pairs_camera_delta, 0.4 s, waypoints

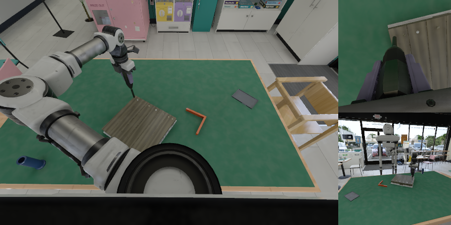R -219 -177 698, -1 54 84, 84 46 -29, 34. Base. Camera 701, 0 -53 -85

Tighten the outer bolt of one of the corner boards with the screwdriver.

position x=+0 y=+8 z=+11 rotation rx=+0.5 ry=+0.2 rz=-0.5 grip=-10
